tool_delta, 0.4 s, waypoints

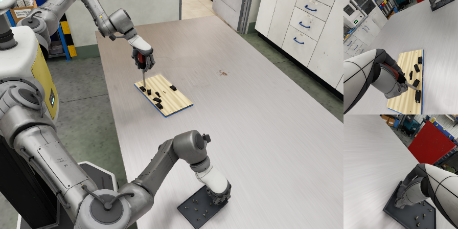R 150 788 452, 3 100 2, 74 0 -67, 0, tips 19 45 122, 20 57 123, 7 48 69, -11 46 62. L -137 643 1037, -4 100 1, -92 -4 38, 19, tips 15 -31 134, 20 -68 135, 4 -66 133, -11 -46 60. Base. Camera 794, 0 67 74, 100 0 0

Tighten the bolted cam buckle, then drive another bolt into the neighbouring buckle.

R499499498500500500500t498505498i500496499m500500500r500500500 L500500499500500500485t496456478i502526489m501515493r500501500
